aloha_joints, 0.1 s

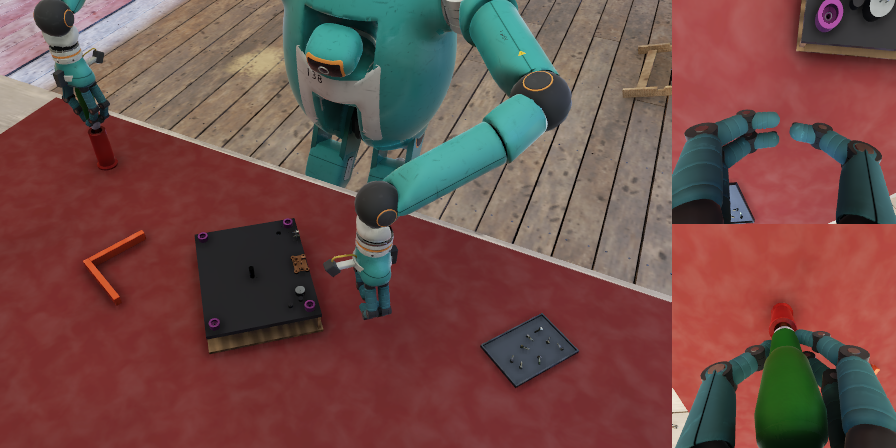R joints 44 99 -47 100 99 -72 -74, 386 -496 139, 1 3 -100, 1 100 3, 12, tips 0 -17 144, 12 19 146, -12 6 146. L joints 83 59 -85 84 -92 68 -94, 534 259 67, 5 -1 -100, -74 -67 -3, 10, tips 0 14 129, 12 -12 130, -12 -12 130. Torso joints 473. Base. Camera 1147 494 918, -64 -31 -70, -44 90 1
[1.453, 1.029, -1.491, 1.473, -1.599, 1.179, -1.646, 0.08, 0.000, 0.014, 0.129, 0.012, -0.012, 0.130, -0.012, -0.012, 0.130, 0.762, 1.724, -0.822, 1.753, 1.722, -1.254, -1.293, 0.10, 0.000, -0.017, 0.144, 0.012, 0.019, 0.146, -0.012, 0.006, 0.146, 0.473, 0.000, 0.000, 0.000]

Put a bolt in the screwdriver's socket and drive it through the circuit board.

[1.401, 1.141, -1.487, 1.533, -1.592, 1.154, -1.507, 0.06, 0.000, 0.014, 0.128, 0.012, -0.012, 0.129, -0.012, -0.011, 0.130, 0.758, 1.717, -0.825, 1.750, 1.715, -1.249, -1.292, 0.00, 0.000, 0.004, 0.135, 0.012, -0.006, 0.134, -0.012, -0.001, 0.142, 0.473, 0.000, 0.000, 0.000]
